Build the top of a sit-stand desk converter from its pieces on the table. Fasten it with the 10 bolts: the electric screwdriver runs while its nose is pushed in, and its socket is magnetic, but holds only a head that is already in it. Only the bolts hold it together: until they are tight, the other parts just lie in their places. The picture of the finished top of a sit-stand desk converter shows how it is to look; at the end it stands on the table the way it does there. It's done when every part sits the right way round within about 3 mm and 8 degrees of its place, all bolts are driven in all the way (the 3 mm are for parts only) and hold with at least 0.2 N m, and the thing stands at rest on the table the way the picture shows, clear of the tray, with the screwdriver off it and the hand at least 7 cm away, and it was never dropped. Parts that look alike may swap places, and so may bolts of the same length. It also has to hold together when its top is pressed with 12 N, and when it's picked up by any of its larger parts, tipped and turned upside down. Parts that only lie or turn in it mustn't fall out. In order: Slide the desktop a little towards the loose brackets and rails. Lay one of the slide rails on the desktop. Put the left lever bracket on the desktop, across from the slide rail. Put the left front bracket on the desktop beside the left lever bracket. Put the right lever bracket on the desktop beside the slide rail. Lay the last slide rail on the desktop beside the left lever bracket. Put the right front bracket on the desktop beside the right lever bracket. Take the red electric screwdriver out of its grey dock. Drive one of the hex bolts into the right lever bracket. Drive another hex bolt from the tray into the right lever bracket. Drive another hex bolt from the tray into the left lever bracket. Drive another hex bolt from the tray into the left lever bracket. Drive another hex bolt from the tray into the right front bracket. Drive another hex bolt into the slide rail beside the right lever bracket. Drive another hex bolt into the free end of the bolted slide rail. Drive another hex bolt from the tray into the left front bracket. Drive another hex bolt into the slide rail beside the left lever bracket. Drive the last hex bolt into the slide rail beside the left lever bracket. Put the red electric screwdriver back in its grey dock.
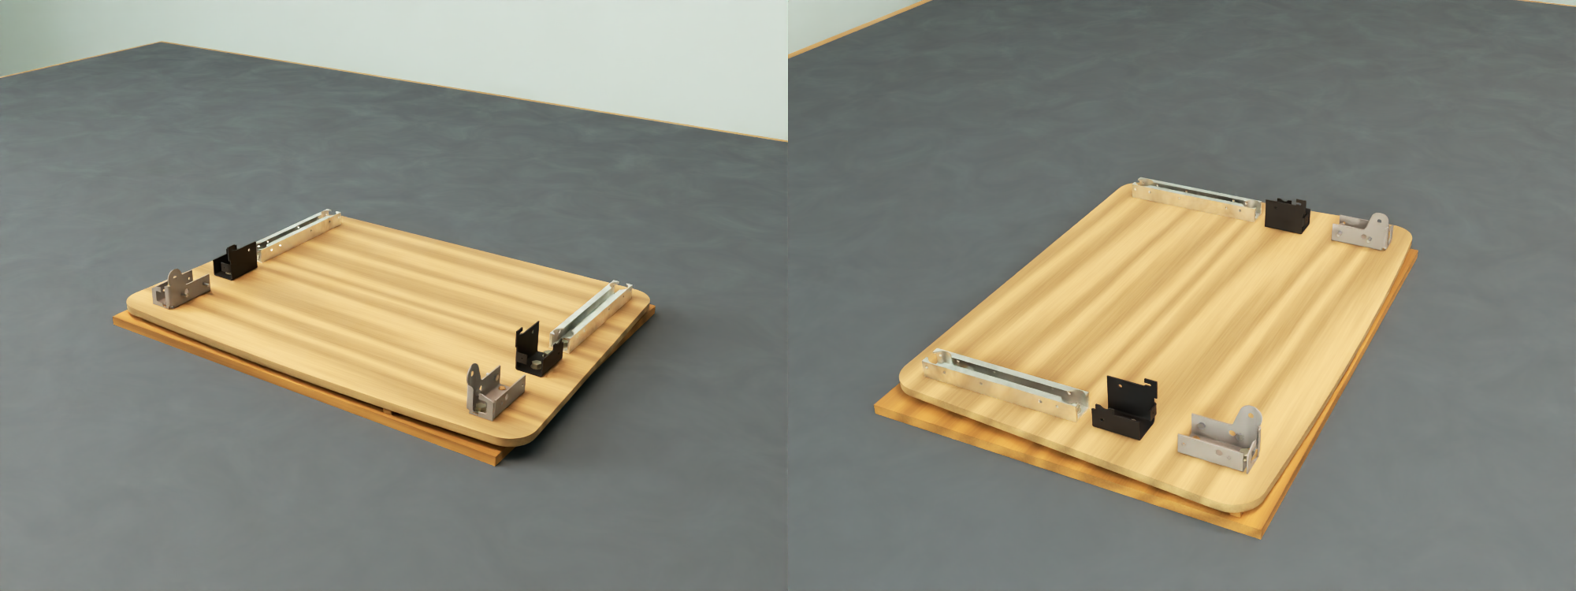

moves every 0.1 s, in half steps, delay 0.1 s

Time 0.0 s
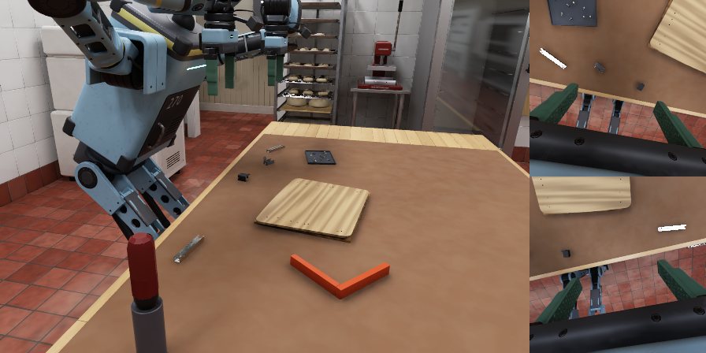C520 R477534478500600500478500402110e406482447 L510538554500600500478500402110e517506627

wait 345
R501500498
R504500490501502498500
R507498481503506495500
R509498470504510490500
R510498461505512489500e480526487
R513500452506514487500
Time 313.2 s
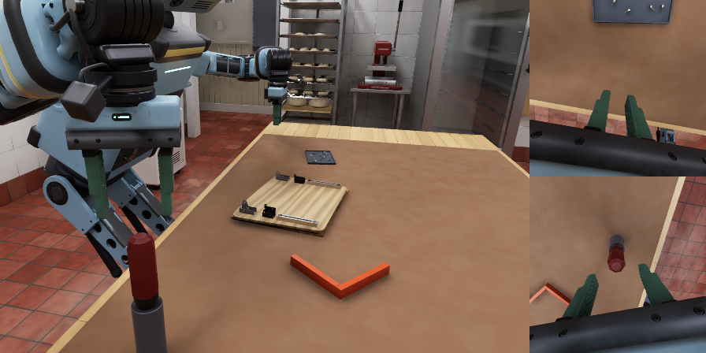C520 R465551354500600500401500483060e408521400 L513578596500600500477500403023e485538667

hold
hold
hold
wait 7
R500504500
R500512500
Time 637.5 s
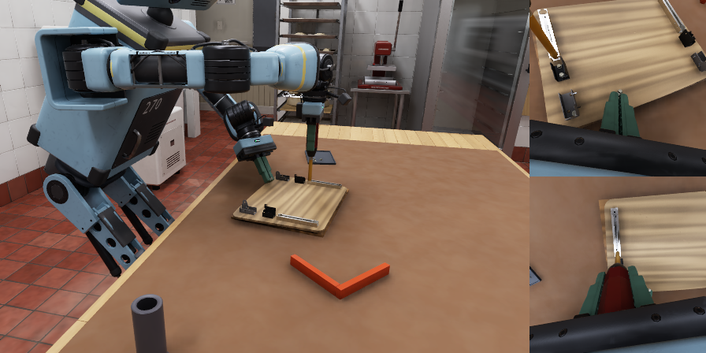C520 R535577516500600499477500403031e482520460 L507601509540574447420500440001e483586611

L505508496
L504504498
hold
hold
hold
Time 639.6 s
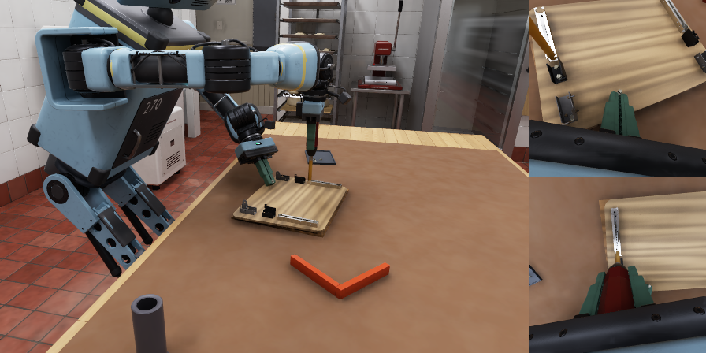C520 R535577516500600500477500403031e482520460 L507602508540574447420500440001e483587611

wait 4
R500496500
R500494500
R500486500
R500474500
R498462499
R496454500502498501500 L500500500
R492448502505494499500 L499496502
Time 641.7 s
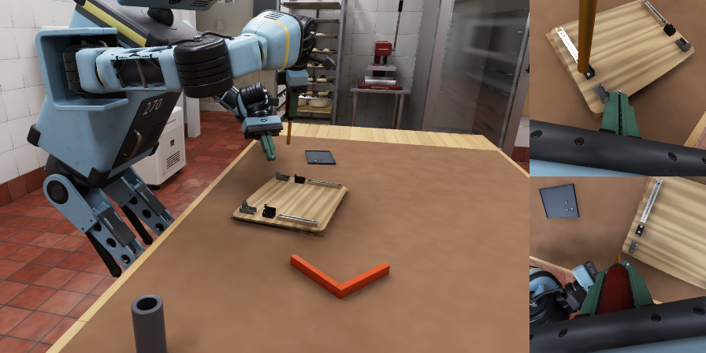C520 R518551518498593537522536409031e472518439 L509588528524573436406500466001e488575635

R482498506512486500500 L522486544498532499500
R490502505 L518488532498526499500
R496506502503498499500 L513490517497520501500
L506492506497512501500
L501496498
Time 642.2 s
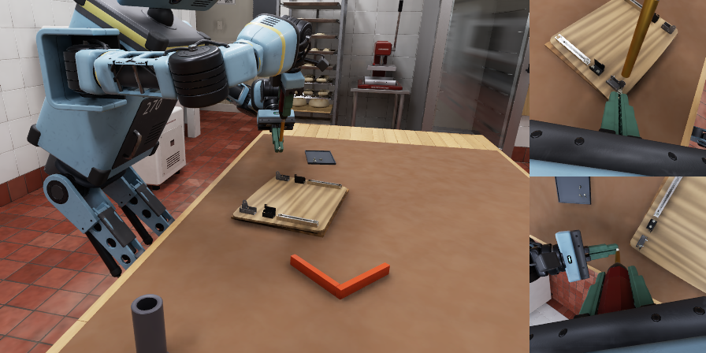C520 R515552519495591542528541413031e471521437 L513585535509572431401500487001e489568644

L500498496
hold
R500500500
hold
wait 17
R499502502
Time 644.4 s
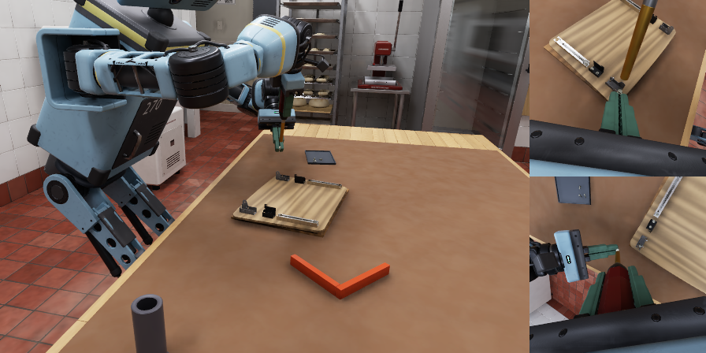C520 R515552519496591542528541413031e471521437 L513585534509571431401500488001e489568644

R498506503
R499512506
R498516508
R498518508
R499514509 L499498502
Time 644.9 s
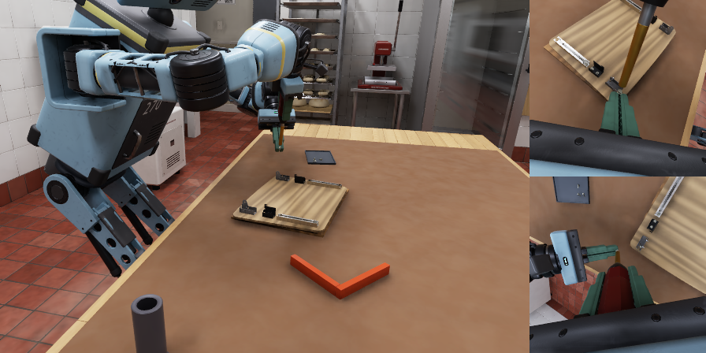C520 R515556521496591542528541413031e472523437 L513585534509571431401500488001e489568644

R500510507
R500506504499502502500
R499504502500510504500
R499502502499518509500
R499502502497526512500e500490500
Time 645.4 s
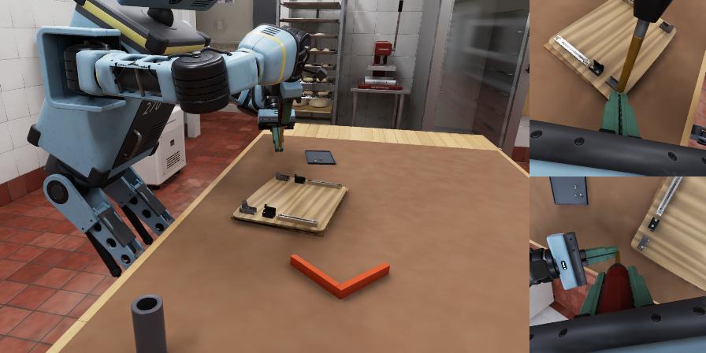C520 R515558522496591542522542412031e472524438 L513585535509572431401500488001e489568644

R499502502498530515500
R499502502498534515500
R500502500498534515500
R500502500498534515500
R499502502500534516500
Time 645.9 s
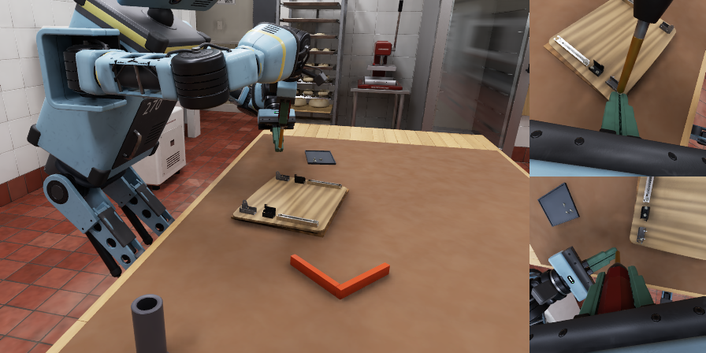C520 R515558522495591542486541410031e472522438 L513585535509572431401500488001e489568644

R501502503498534515500
R501502503498534515500e500490500
R501502503498534515500 Le502494501
R499502502498534515500
R500502500498534515500
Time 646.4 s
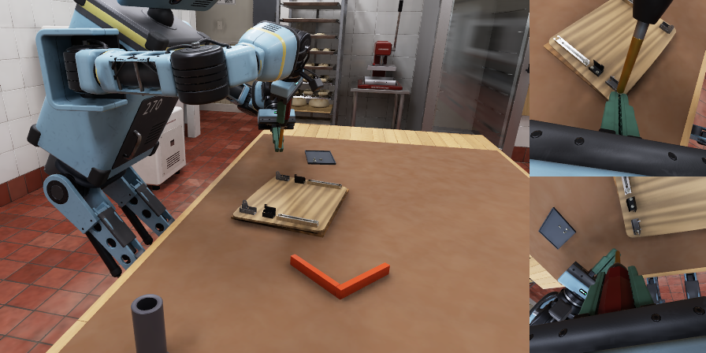C520 R515557522495591542452534419031e472520438 L513584535509572431401500488001e489567644

R500502500498534515500
R502502501498534515500
R502502501498534515500
R500502500497526512500
R500500500499516506500
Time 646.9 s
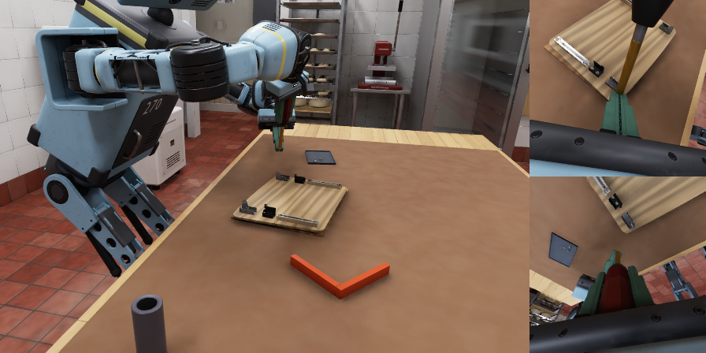C520 R515558522495591542426525437031e472519438 L513584535509572431401500488001e489567644

R500500500500500500500
R498500499500484493500
R498500499500478488500
R500498500502478489500
R500498500500484493500
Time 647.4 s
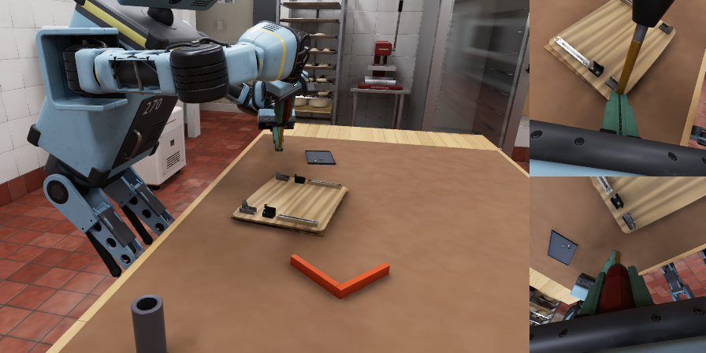C520 R515558522495591542433529431031e472520438 L513584535509572431401500488001e489567644

hold
R500500500 L500500500
hold
hold
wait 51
L500498500500502500514
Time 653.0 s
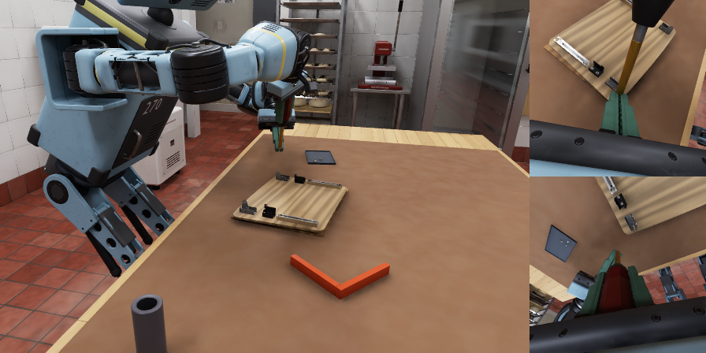C520 R515558522495591542437530428031e472520438 L513584535509572431401500488001e489567644

L500500500
hold
hold
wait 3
R498496499
R499494497
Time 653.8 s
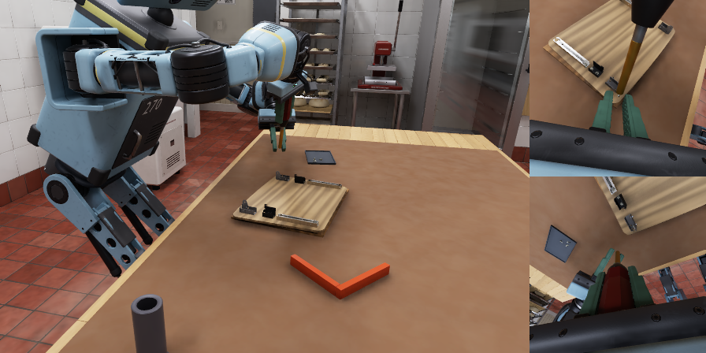C520 R515558522495591541437530428031e472520438 L513584535508572431401500489015e489567644

R503492495 L498496503
R510490492498498499500 L498490508
R523492489492492498500e508482514 L500482519503498499500
R538496484488486497500 L505476531504498500504
R555504480483482494500 L512478542508498502500
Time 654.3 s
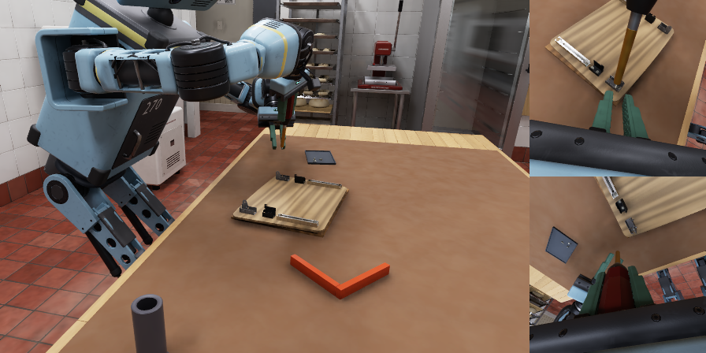C520 R518556520494592538441527424031e474517441 L513582537509572432401501488016e489564647

R571514476477478491500 L519486549514496504500
R582520473476476490500 L530500554522494506500
R587520473476476490500 L540514553530494509500
R584520474476474490500e526486579 L549522551534492509500
R579518474476474490500 L551526550536490510500e522474483
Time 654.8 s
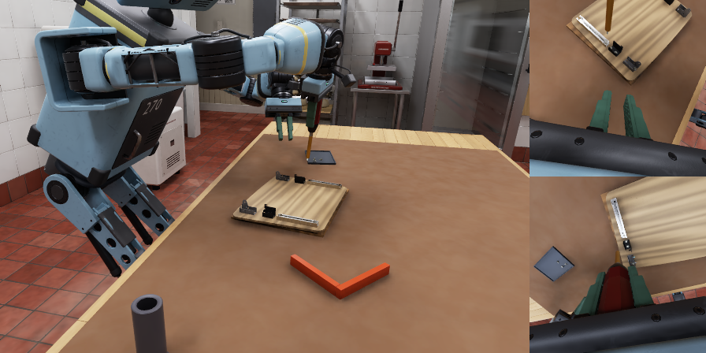C520 R537560514495598519458515410031e480515455 L520581550508583445401498484019e491558650

R568522476477478491500 L553528551534490509500
R554532481483484494500 L551532550536492510500
R538520488487490494500 L556520551536490506500
R519524493493494496500 L550524552536490506500
R508518498497496498500 L547526550533490504500
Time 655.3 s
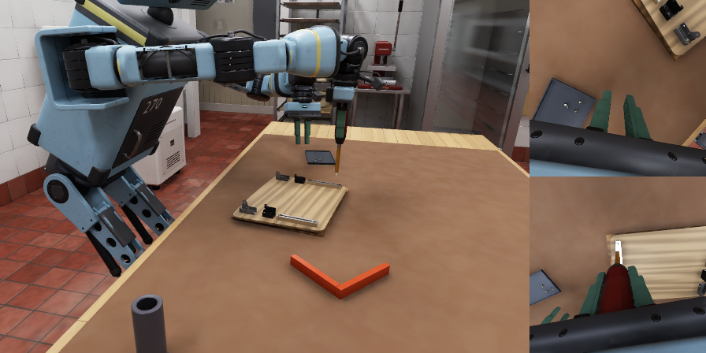C520 R553566508499600501475501403031e484516473 L535588564503597475404497474019e498552644

R503510499 L541530544528492503500
L531532533521494504500
L517534522515496502500
R500498500 L507530511509498501500
L502526504
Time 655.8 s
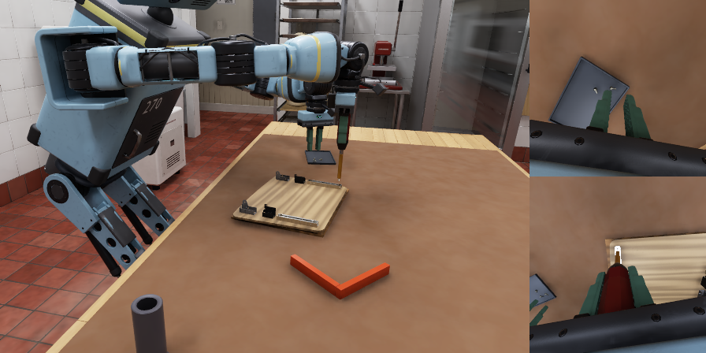C520 R554569508500600499477499403031e485518474 L544596574500600499406500467019e501551638

L500516500
hold
hold
L500500500
hold
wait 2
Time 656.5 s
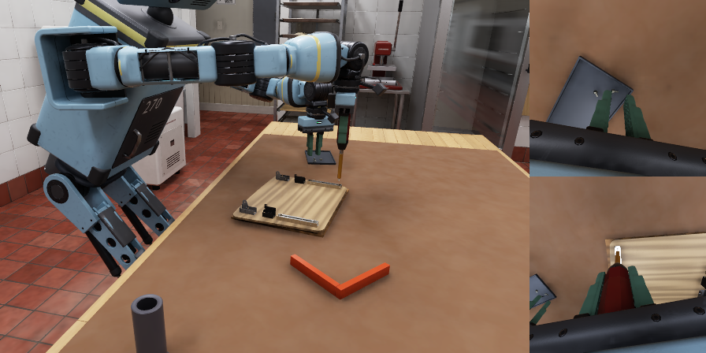C520 R554569508500600499477499403031e485518474 L545600575500600500406500467019e501552638

hold
hold
hold
hold
hold
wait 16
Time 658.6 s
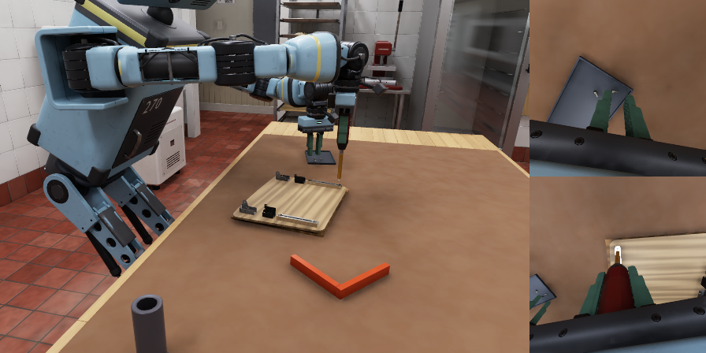C520 R554569508500600499477499403031e485518474 L545600575500600500406500467019e501552638

hold
hold
hold
hold
hold
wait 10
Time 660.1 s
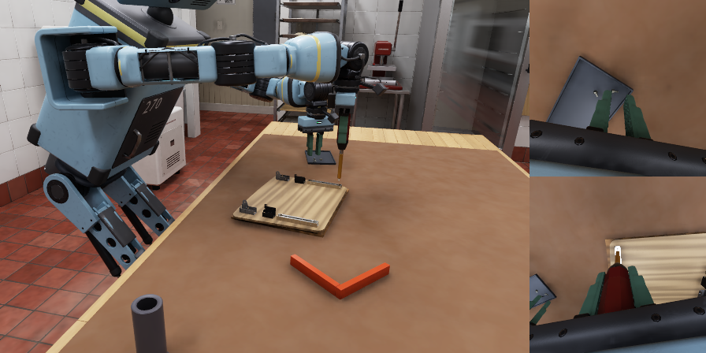C520 R554569508500600499477499403031e485518474 L545600575500600500406500467019e501552638

hold
hold
hold
hold
hold
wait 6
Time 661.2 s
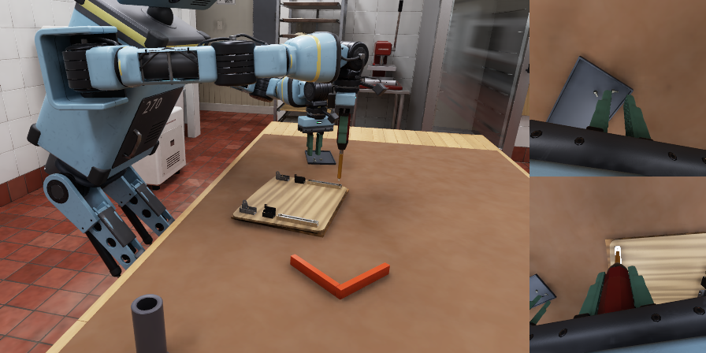C520 R554569508500600499477499403031e485518474 L545600575500600500406500467019e501552638

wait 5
L500500500500500500497
L500504500
L502508501500502500497
L502510501
L502514501500502500500
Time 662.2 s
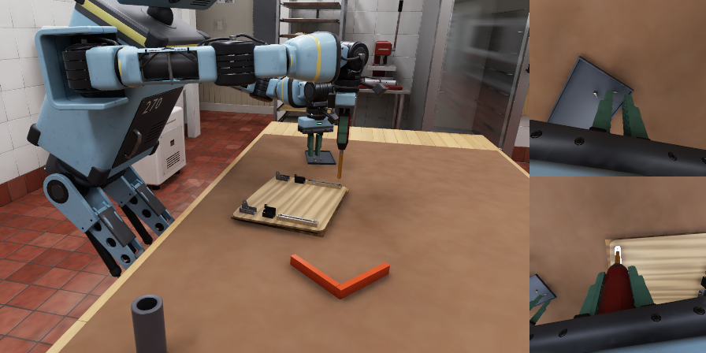C520 R554569508500600499477499403031e485518474 L545601575500600500405500467015e500553638

L503518502500504500500
L503518502
L502516501501502498500
L500514500
L500510500500502500500
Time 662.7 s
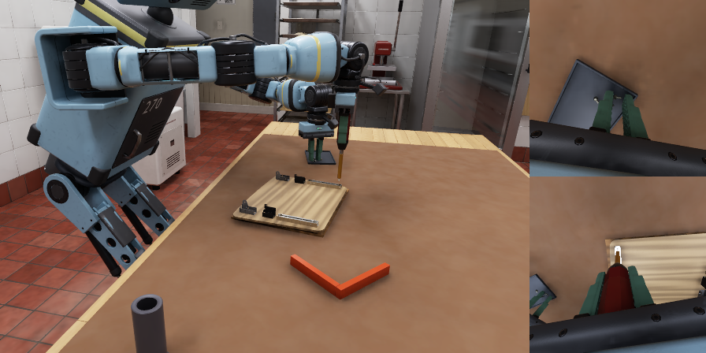C520 R554569508500600499477499403031e485518474 L546605575500600501405500470015e500554637

hold
L500502500
L500502500500500500497
hold
L500502500500500500497
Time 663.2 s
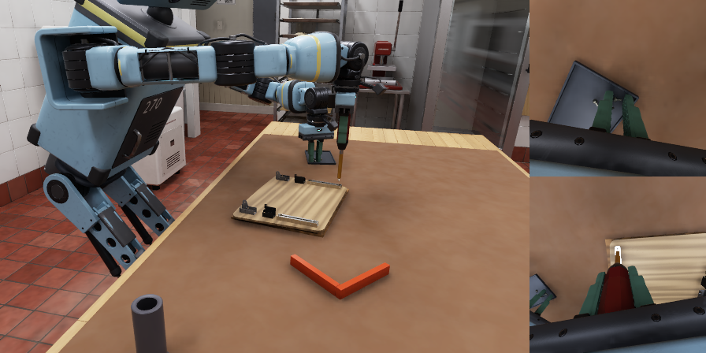C520 R554569508500600499477499403031e485518474 L545606575500600501404500471012e500555637

hold
L500502500500500500497
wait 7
L500500500500500500495
L500496500
L501492505
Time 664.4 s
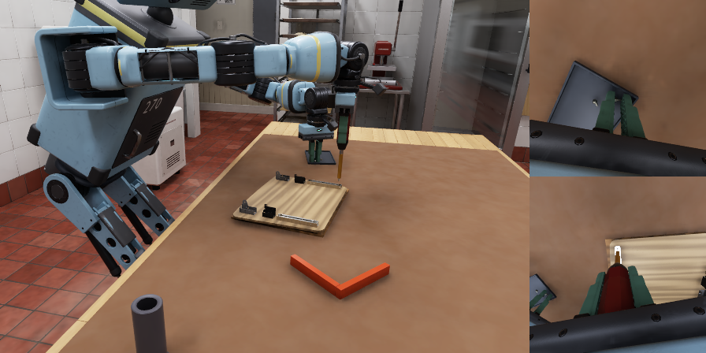C520 R554569508500600499477499403031e485518474 L545606575500600500404500471010e500555637

L503488514
L505488522
L507492535
L509496543
L507504542
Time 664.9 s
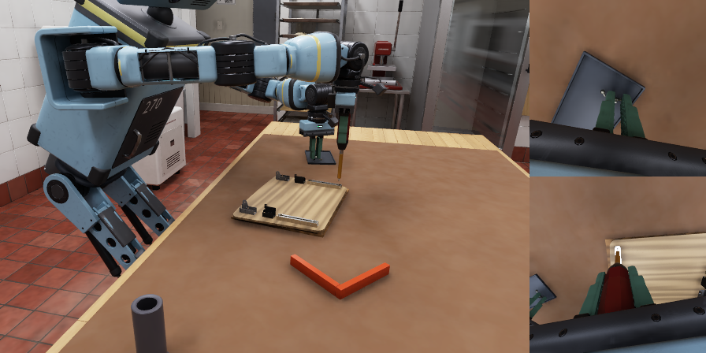C520 R554569508500600500477500403031e485518474 L547604581500600500404500471010e498553642

L507508535e493492524
Re500494500 L505510522
L503508511
L500506504
L499504502
